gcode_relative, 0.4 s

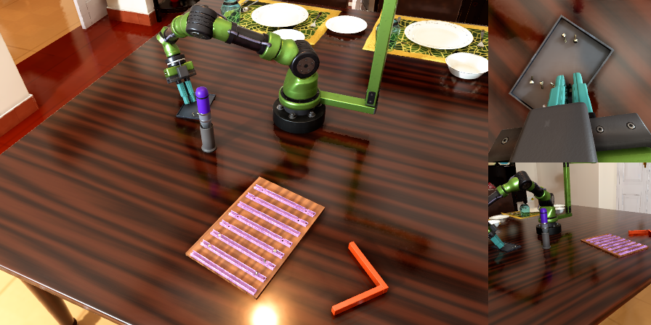R 59 -379 21, 31 43 -85, 81 -58 0, 12. Camera 1064 321 819, -66 -33 -68, -41 91 -4

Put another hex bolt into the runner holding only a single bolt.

G91 G1 X0.0 Y0.2 Z-1.8 A0.1 B0.0 C0.0 S9.4
